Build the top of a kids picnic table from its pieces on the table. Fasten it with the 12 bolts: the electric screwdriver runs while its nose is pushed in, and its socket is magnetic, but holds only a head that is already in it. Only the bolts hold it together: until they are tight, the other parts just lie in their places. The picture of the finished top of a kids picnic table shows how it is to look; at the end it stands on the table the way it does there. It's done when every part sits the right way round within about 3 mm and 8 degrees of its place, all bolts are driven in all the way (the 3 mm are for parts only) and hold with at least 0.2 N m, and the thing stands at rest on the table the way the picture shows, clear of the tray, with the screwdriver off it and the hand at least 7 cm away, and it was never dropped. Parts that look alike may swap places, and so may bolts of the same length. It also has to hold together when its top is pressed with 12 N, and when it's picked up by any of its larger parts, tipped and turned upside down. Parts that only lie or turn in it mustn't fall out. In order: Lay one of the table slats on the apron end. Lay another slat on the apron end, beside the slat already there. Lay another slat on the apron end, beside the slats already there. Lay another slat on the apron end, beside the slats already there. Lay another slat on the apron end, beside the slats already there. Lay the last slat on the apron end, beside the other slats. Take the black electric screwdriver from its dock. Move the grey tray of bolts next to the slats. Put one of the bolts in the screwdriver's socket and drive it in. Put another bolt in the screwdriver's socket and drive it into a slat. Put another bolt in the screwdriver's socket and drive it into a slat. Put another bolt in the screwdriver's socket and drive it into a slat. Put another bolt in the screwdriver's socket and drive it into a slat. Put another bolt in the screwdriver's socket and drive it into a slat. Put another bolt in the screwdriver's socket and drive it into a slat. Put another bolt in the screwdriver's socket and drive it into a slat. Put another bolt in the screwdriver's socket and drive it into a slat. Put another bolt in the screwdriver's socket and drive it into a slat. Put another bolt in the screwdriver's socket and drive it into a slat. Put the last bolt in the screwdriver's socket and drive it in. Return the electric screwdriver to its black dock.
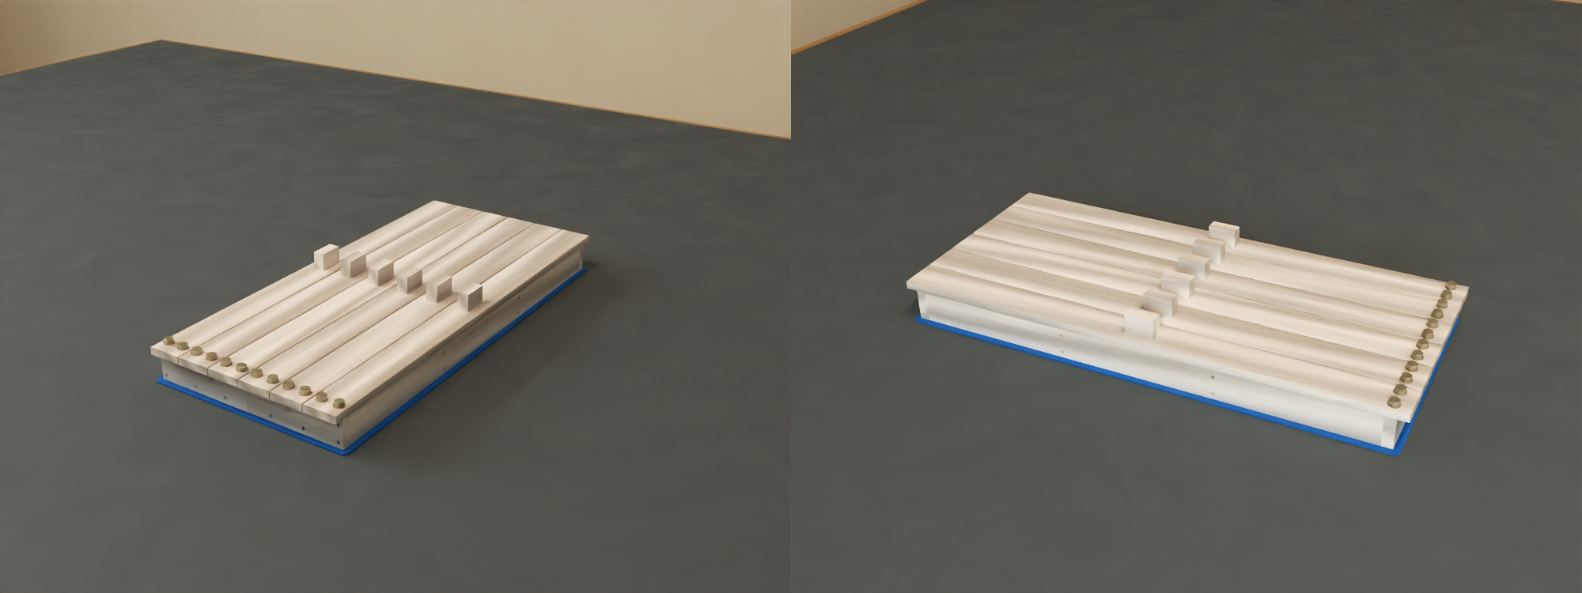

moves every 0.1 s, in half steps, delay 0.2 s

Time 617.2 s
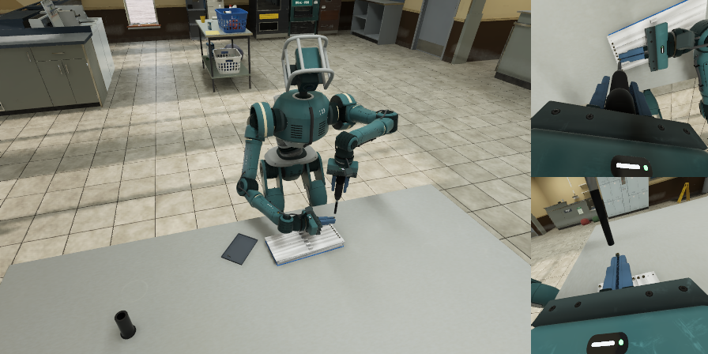C535 R570731490596515523523502403002e476719543 L569690497505600496402506520035e623640550

L498516496
L500512500
L500510503
L500514503
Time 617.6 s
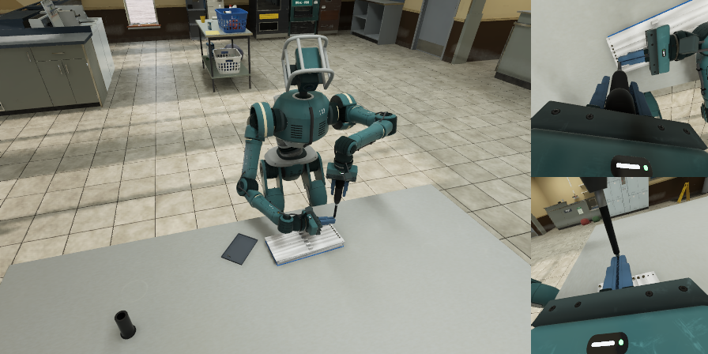C535 R570731490596515523523502403002e476719543 L568694495505600496402506520035e622642549

L499516501
L499516501
hold
hold
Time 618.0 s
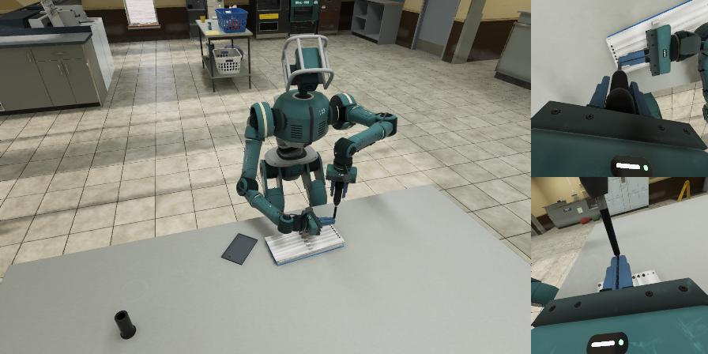C535 R570732490596516522522502403001e475719543 L568695496505600495402506520035e622642549

L501502501
L501498501
L500496500
R500496500 L500496500
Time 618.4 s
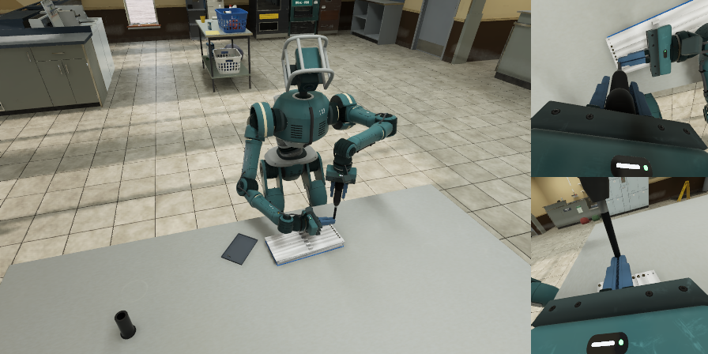C535 R570732490596516522522502403002e475719543 L568696496506600495402506520035e622643549

hold
hold
hold
hold
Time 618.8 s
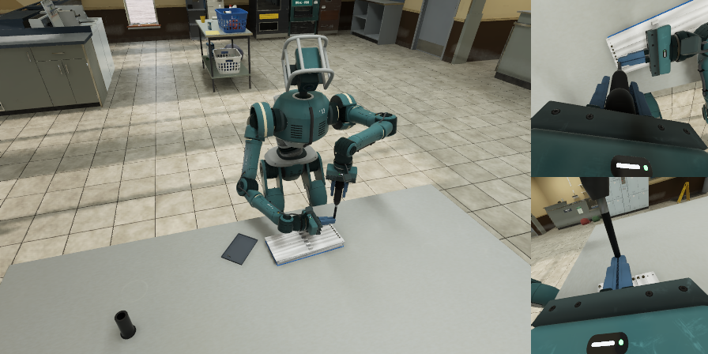C535 R570731490596516522523502403001e476719543 L568695495505600495402506520035e622642549

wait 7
R500500500500500500514
R500500500500500500508
hold
hold
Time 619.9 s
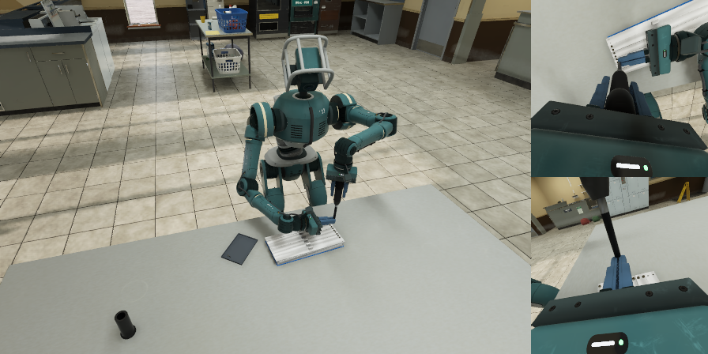C535 R570731490596516522522502403006e476719543 L568695496505600496402506520035e622642549

hold
L500498500
L500496500
L500492500
L500486500
R496500499 L500484497
R489500497 L503484494
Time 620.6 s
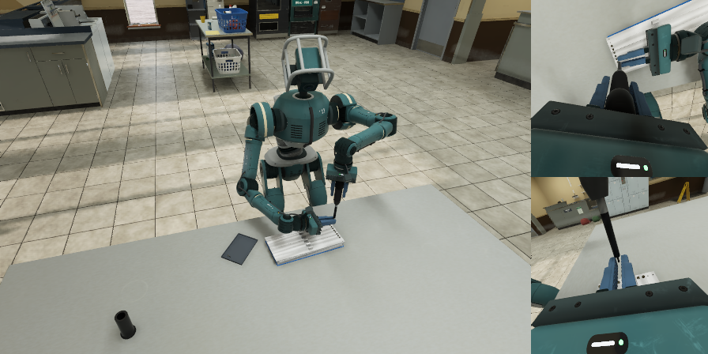C535 R570731490596516523523502403008e476719543 L568695496505600496402506520035e622642549

R476500494 L509496484
R466500490e489500503 L518510473
R460504481499500507500 L524530463
R461508474495500517492 L529542458
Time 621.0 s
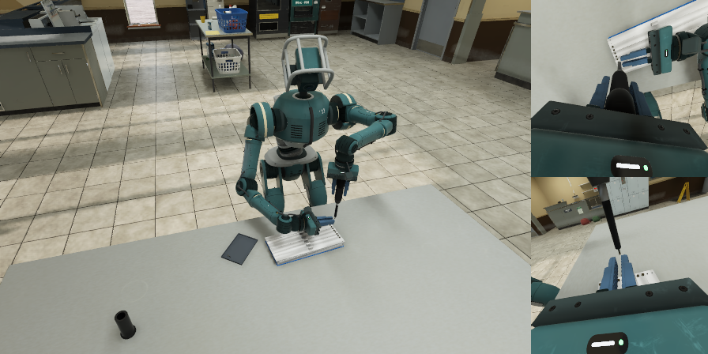C535 R567731489596515523523502403008e474719543 L569692494505600496402506520035e621641549

R467512466490500531500 L526550464
R473518458487498546500 L519548474
R482520452483498556500 L508538486
R483522448482500560500 L503524494
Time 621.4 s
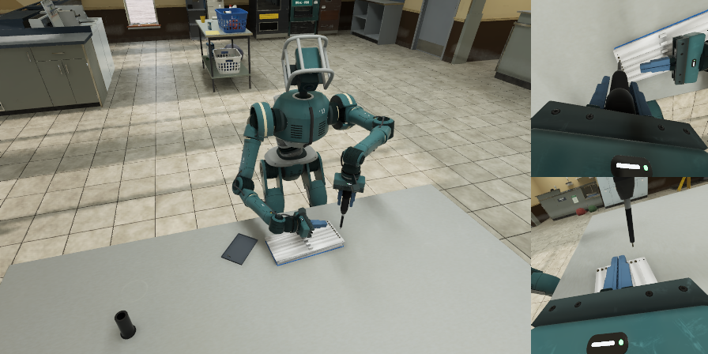C535 R559732484594528522522501403000e470715540 L575701486505600496402506520035e619646547

R483524451483502558500 L501510499
R485526455484502554500 L500502500
R489528465487500543500
R492530476491500527500
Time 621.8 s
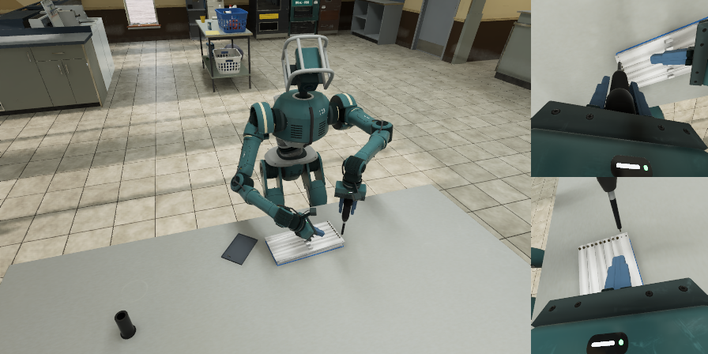C535 R553736473574565516523499403000e471703528 L576707484505600496402506520035e619650546

R495528487495500514500
R498520496
R500512500
hold
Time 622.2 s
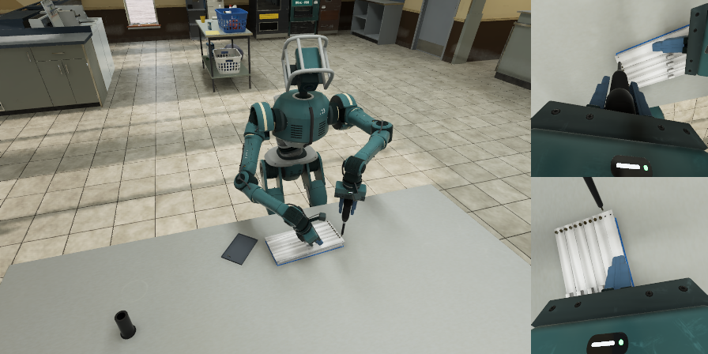C535 R551741467557581511523497403000e476698524 L576707484505600496402506520035e619650546

hold
hold
hold
hold
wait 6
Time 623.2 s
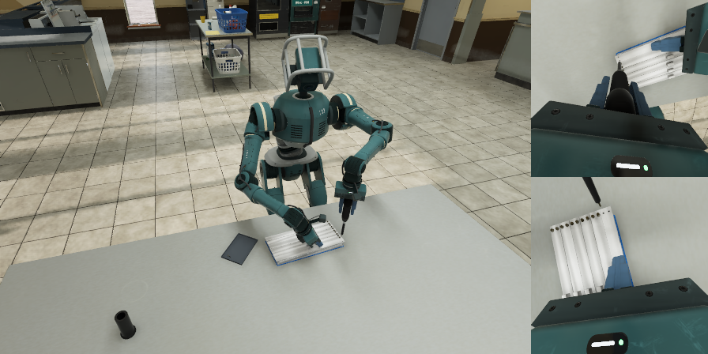C535 R551742467557581511523497403000e476699524 L576707484505600496402506520035e619650546

hold
L500502500
L500506500
L500512503
L500518503
L500518503
L500514500
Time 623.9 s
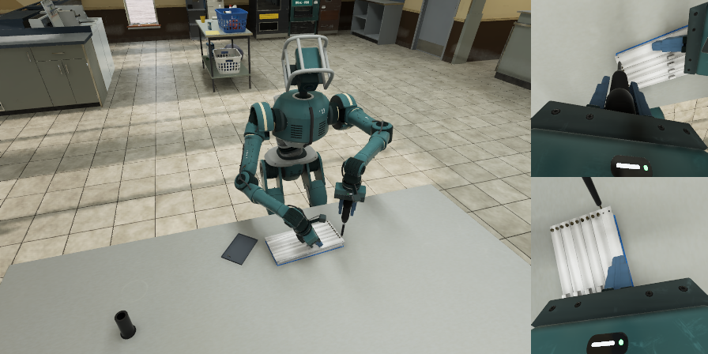C535 R551742467557581511523497403000e476699524 L576709484505600496402506520035e619651546

L499510499
L499506499
L500502500
hold
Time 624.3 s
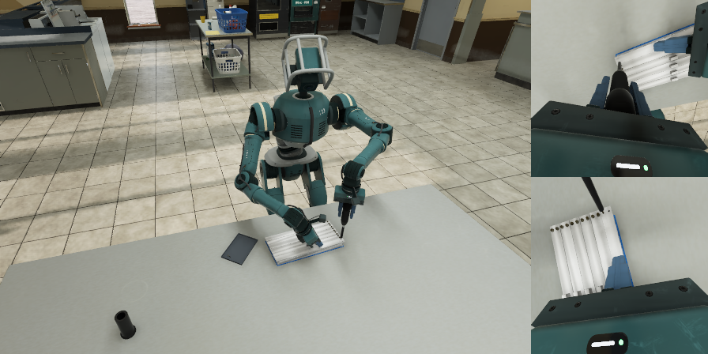C535 R551742467557581511523497403000e476699524 L576712484505600496402506520035e619652546

hold
hold
hold
hold
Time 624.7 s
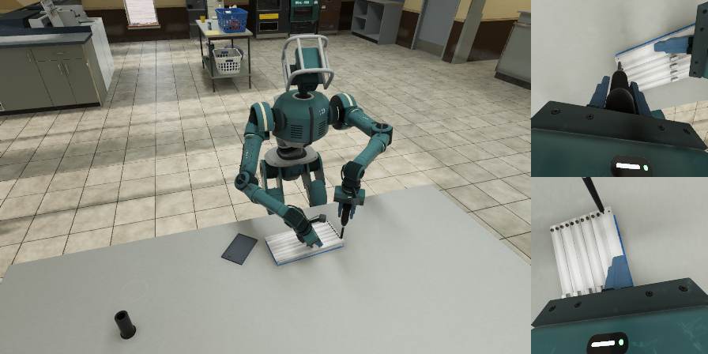C535 R551742467557581511523497403000e476699524 L576713484505600496402506520035e619653546

hold
hold
hold
hold
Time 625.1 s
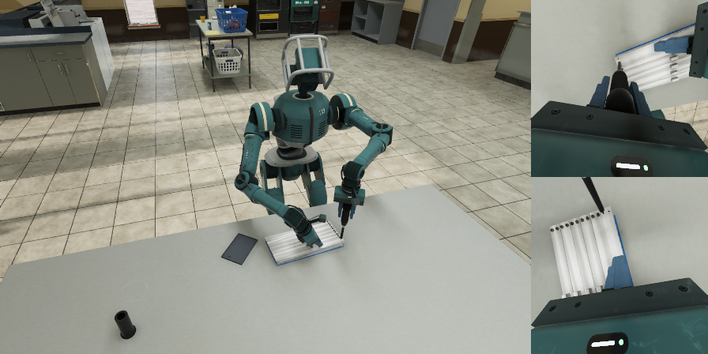C535 R551742467557581511523497403000e476699524 L576713484505600496402506520035e619653546

L500500500
hold
L500502500
L500502500
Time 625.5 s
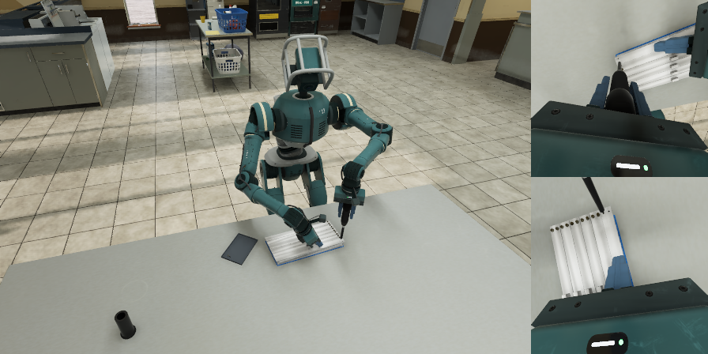C535 R551742467557581511523497403000e476699524 L576713484505600496402506520035e619653546

L500504500
hold
L500502500
hold
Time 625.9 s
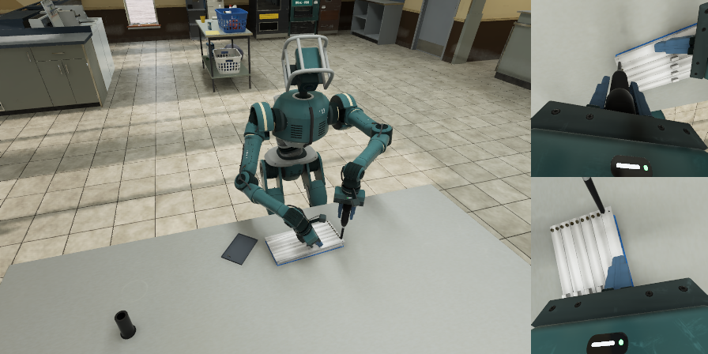C535 R551742467557581511523497403000e476699524 L576714484505600496402506520035e619653546

hold
hold
hold
hold
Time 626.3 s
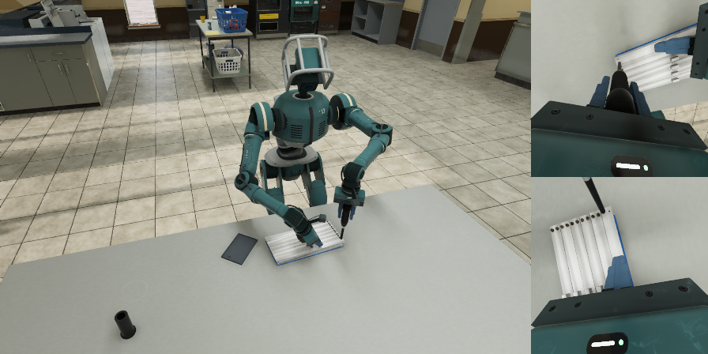C535 R551742467557581511523497403000e476699524 L576714484505600496402506520035e619653546

hold
hold
hold
hold
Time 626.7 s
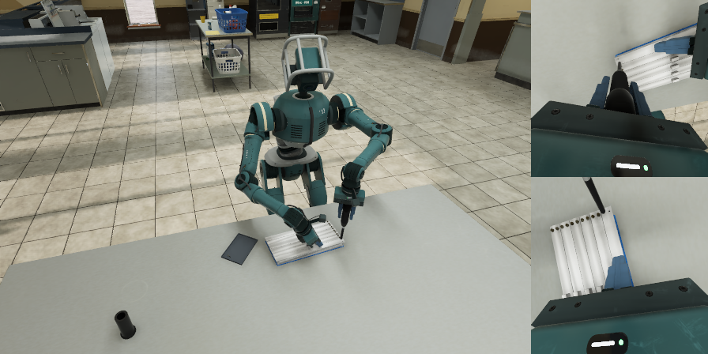C535 R551742467557581511523497403000e476699524 L576714484505600496402506520035e619653546

hold
hold
L500504500
L500506500
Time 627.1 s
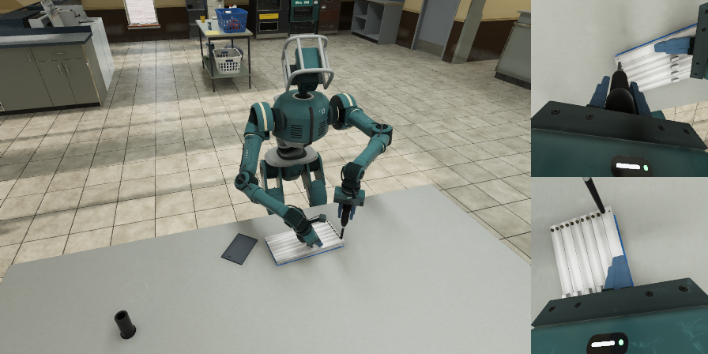C535 R551742467557581511523497403000e476699524 L576714484505600495402506520035e619653546

L500512500
L500516503
L500516503
L501514501
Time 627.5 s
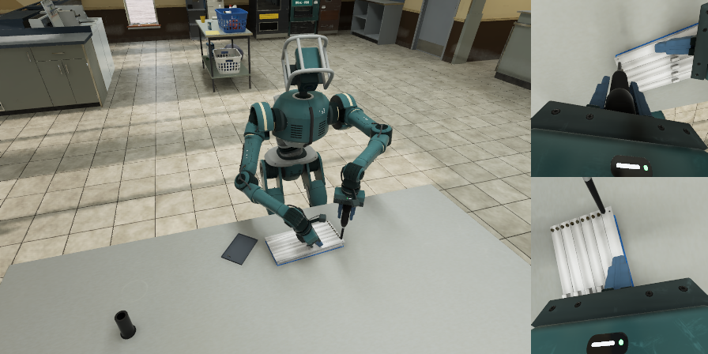C535 R551742467557581511523497403000e476699524 L576714484505600495402506520035e619653546

hold
hold
R500502500
R500504500
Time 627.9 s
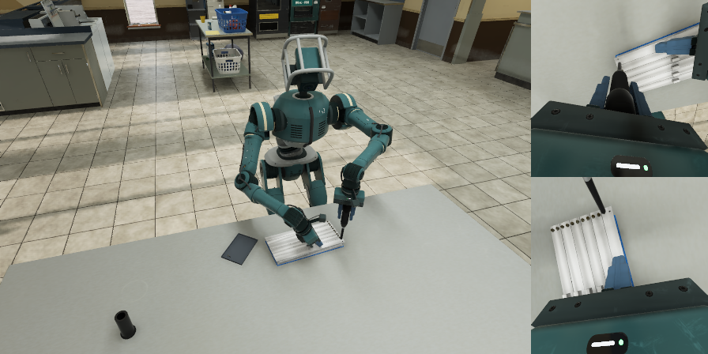C535 R551742467557581511523496403000e476699524 L576715484505600495402506520035e619654546

R497510500 L501514501
R497514500
R497516503
R499512501
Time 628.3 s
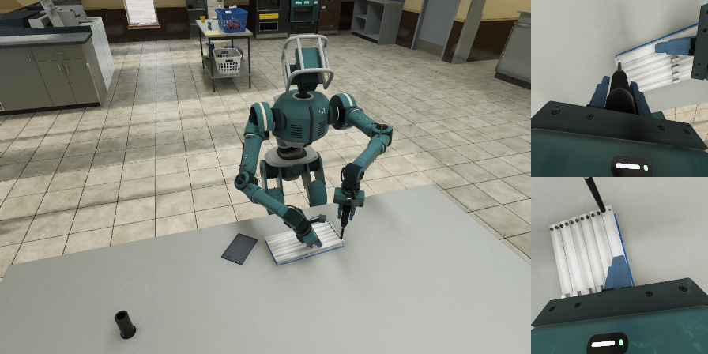C535 R551744467557581511523497403000e476699524 L576715484505600495402506520035e619654546

R497510503501500501500
L500514500
R499512501
R499512501
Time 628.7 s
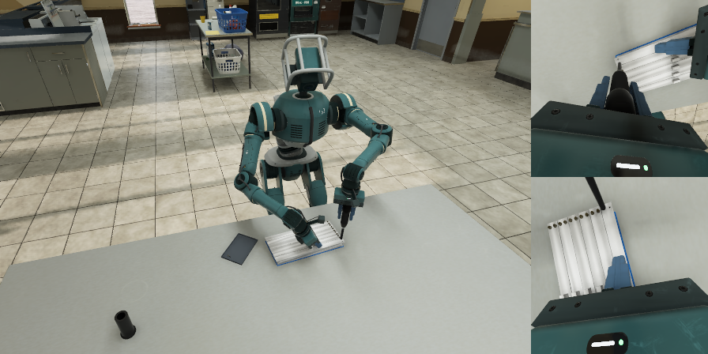C535 R550745468557581511523496403000e476700525 L576715484505600495402506520035e619654546

hold
hold
hold
hold
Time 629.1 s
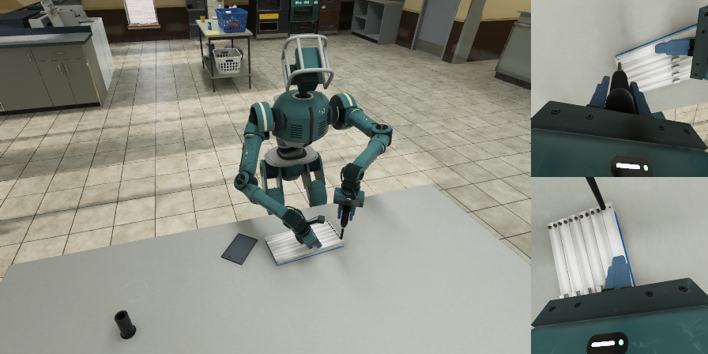C535 R550745468558581511523496403000e476700525 L576715484505600495402506520035e619654546

L501514501
hold
hold
L500514500
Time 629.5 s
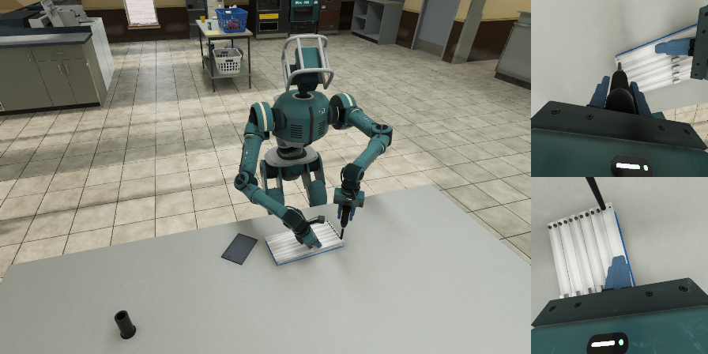C535 R550745468558581511523496403000e476700525 L576715484505600495402506520035e619654546

hold
hold
hold
hold
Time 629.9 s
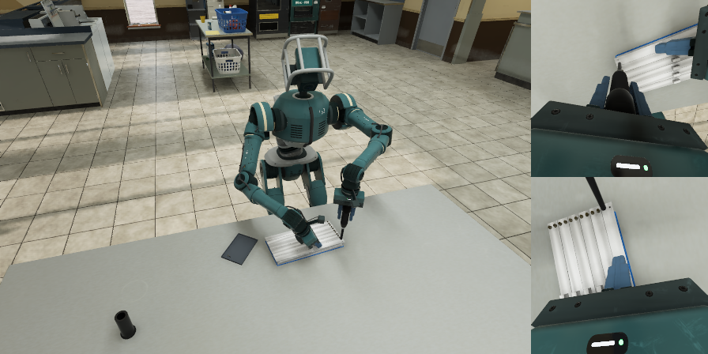C535 R550745468558581511523496403000e476700525 L576715484505600495402506520035e619654546

hold
hold
hold
hold
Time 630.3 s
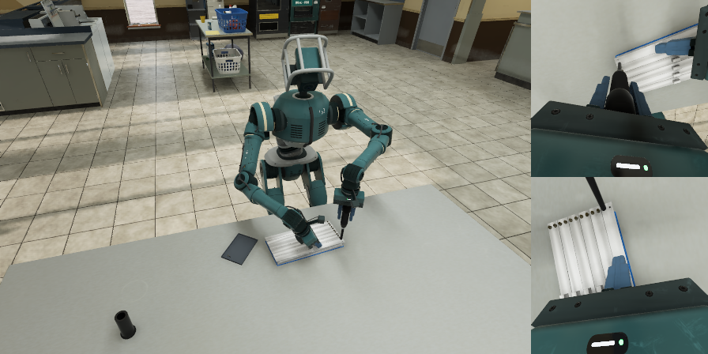C535 R550745468558581511523496403000e476700525 L576716484505600495402506520035e619654546

hold
hold
hold
hold
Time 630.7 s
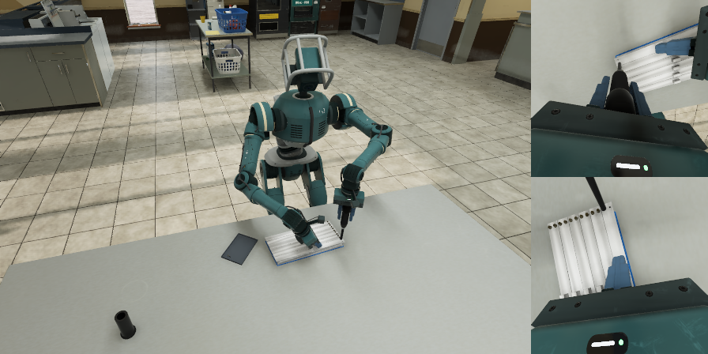C535 R550745468558581511523496403000e476700525 L576716484505600495402506520035e619654546

hold
hold
hold
hold
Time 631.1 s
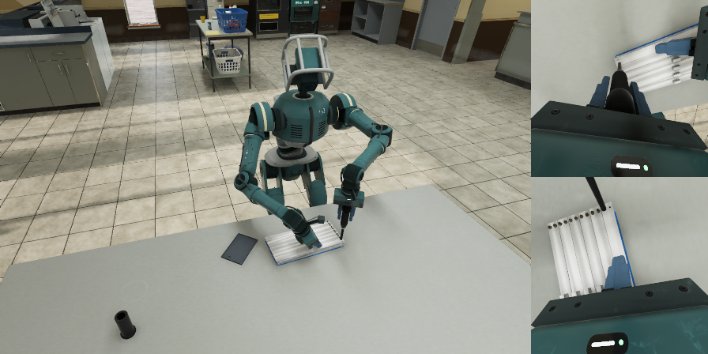C535 R550745468558581511523496403000e476700525 L576716484505600495402506520035e619654546

hold
hold
hold
hold
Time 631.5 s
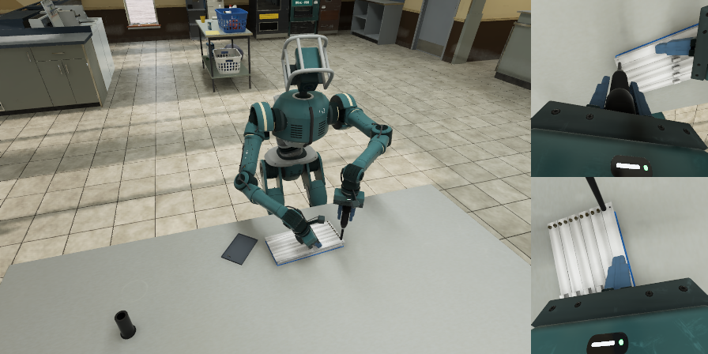C535 R550745468558581511523496403000e476700525 L576716484505600495402506520035e619654546

hold
hold
hold
hold
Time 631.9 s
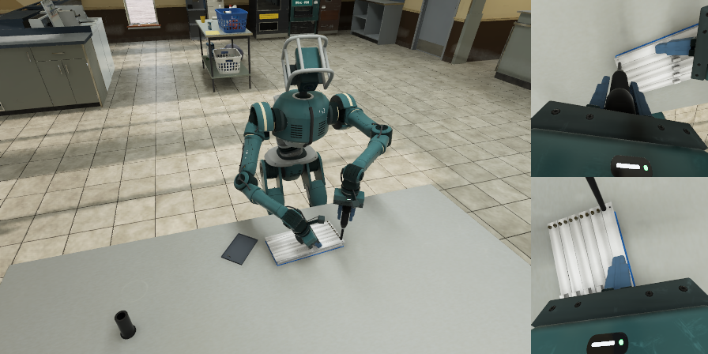C535 R550745468558581511523496403000e476700525 L576716484505600495402506520035e619654546

hold
hold
hold
hold
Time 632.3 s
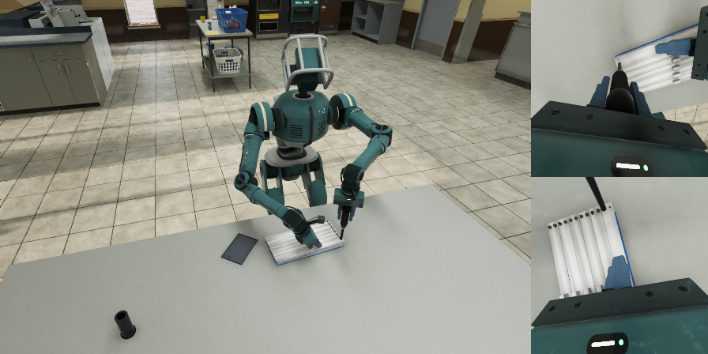C535 R550745468558581511523496403000e476700525 L576716484505600495402506520035e619654546

hold
hold
hold
hold
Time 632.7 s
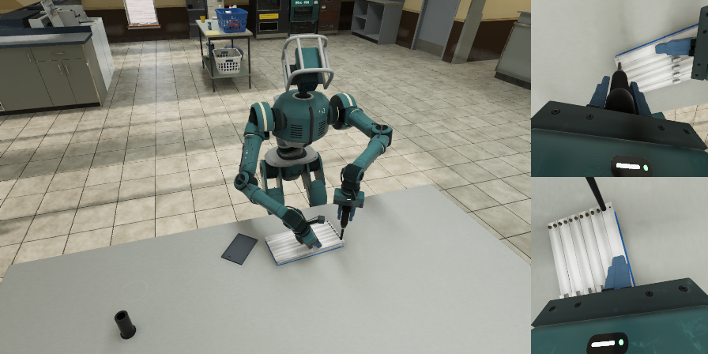C535 R550745468558581511523496403000e476700525 L576716484505600495402506520035e619654546

hold
hold
hold
hold
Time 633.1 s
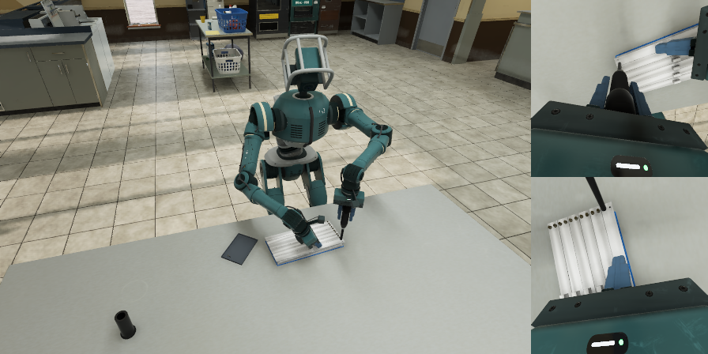C535 R550745468558581511523496403000e476700525 L576716484505600495402506520035e619654546

hold
hold
hold
hold
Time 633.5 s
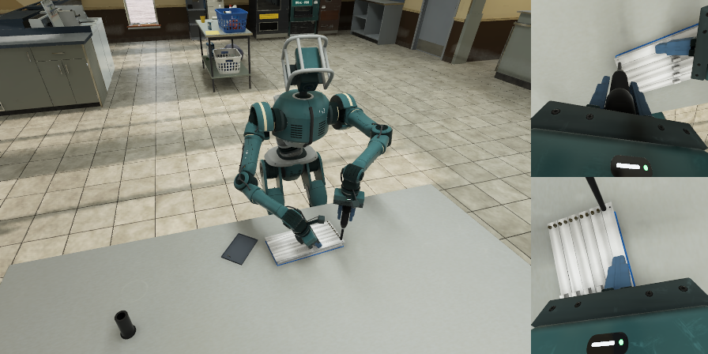C535 R550745468558581511523496403000e476700525 L576716484505600495402506520035e619654546

hold
hold
hold
hold
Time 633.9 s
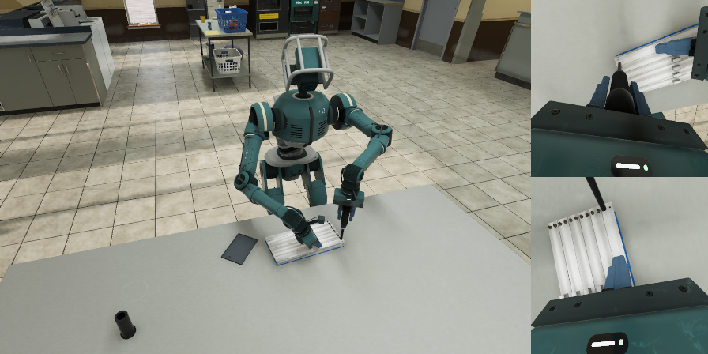C535 R550745468558581511523496403000e476700525 L576716484505600495402506520035e619654546

hold
hold
hold
hold
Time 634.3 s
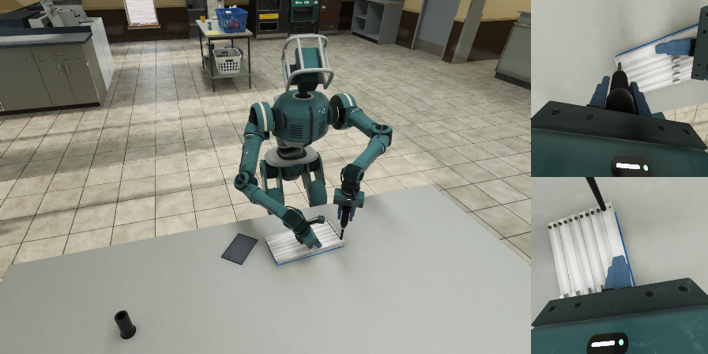C535 R550745468558581511523496403000e476700525 L576716484505600495402506520035e619654546

hold
hold
hold
hold
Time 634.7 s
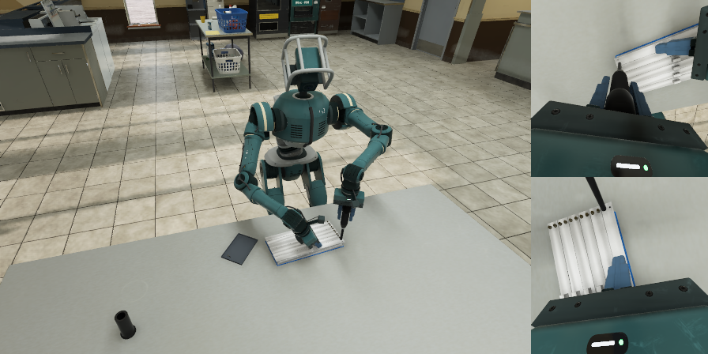C535 R550745468558581511523496403000e476700525 L576716484505600495402506520035e619654546

L500508500
L500504500
L500498500
L501490499
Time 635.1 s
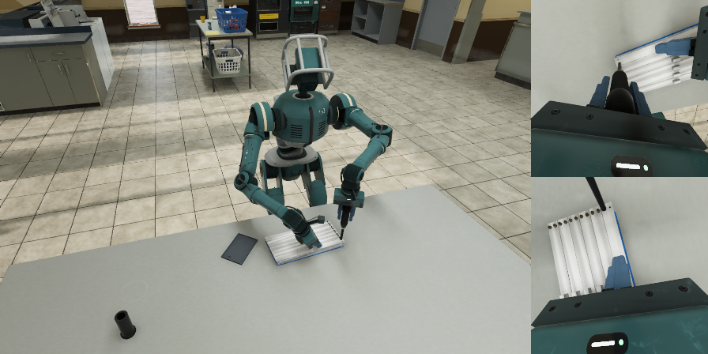C535 R550745468558581511523496403000e476700525 L576716484505600495402506520035e619654546

R499510501 L501482499
R499506501 L500468500
R499498501 L500456503
R496488502 L499454510
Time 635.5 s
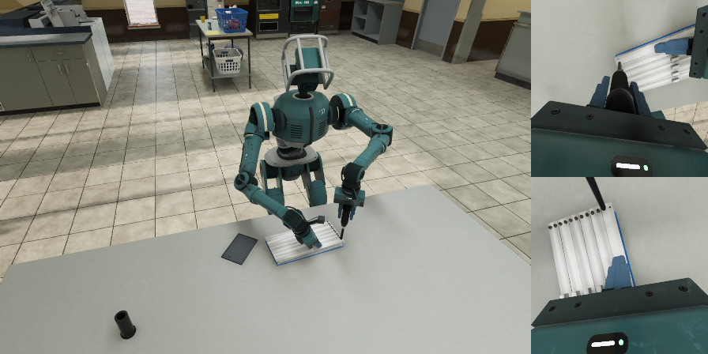C535 R550745468557581511523497403000e476700525 L576713484505600496402506520035e619653546

R494474500503504503500 L503448520
R489466500507514504514 L505442532
R474474498516526509509 L508436541
R457486495526542516500 L507438545
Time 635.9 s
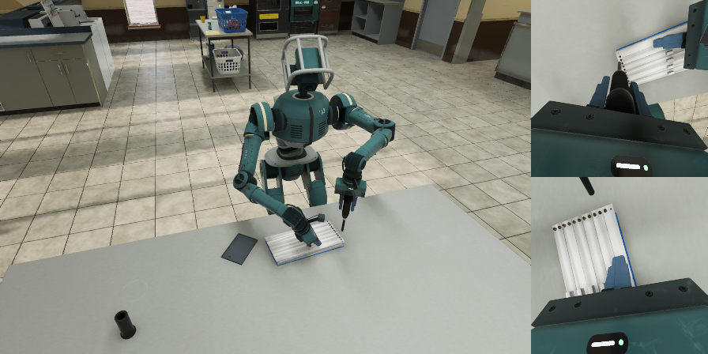C535 R549741468556582511521499402000e475699524 L576703487505600495402506520035e621648547

R443496493535560522500e473498505 L507444539
R432504493539572526500 L506456531
R429508493540576527500 L503470523
R428506492539580526500 L502484513
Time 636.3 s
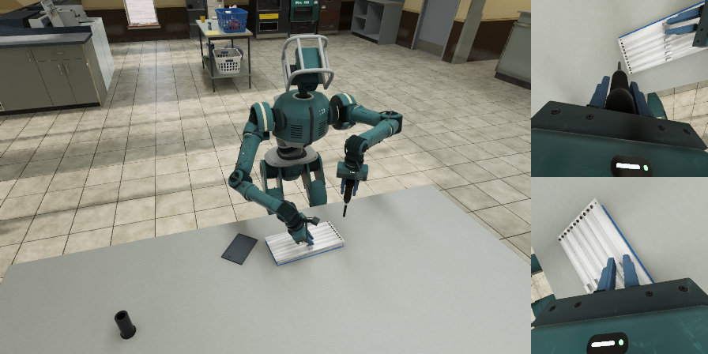C535 R537739469549587509485519403014e470697524 L578691496505600495402506520035e628641551

R426506493537582524500
R426506493535582525500
R426506493532582525500 L499498501
R426506493530584523500
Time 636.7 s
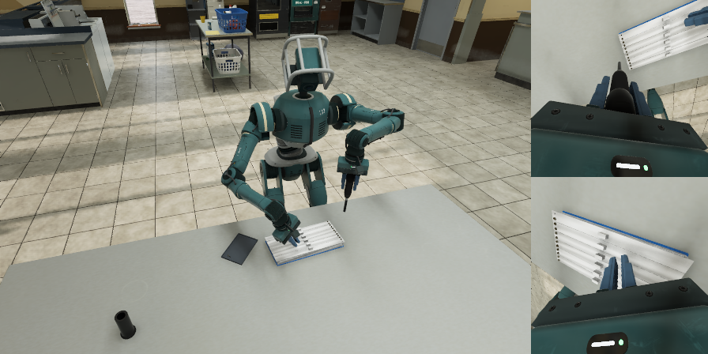C535 R520740471538592508430534437008e462696526 L578688498505600496402506520035e630639553

R426504493529586522500 L500498500
R426504493528586523500e475498512
R428504492525586523500
R428506492522588521500
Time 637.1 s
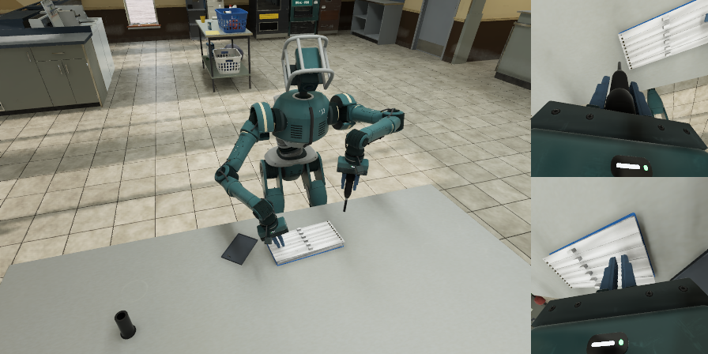C535 R505739474527596509404527497008e455694529 L578688498505600496402506520035e630639553

R425504492519588521500
R425506492517588519500
R426506491515590519500
R428506492512590519500
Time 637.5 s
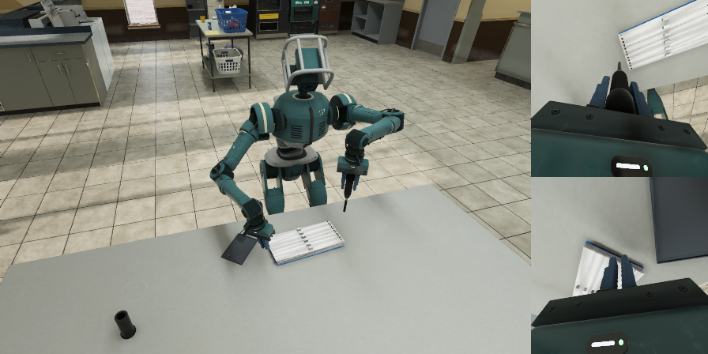C535 R493739475518598509420509559008e449694531 L578688498505600496402506520035e630639553

R428506492510590518500
R426506493508590518500
R425506492506592517500e486502515
R429504493502586516500
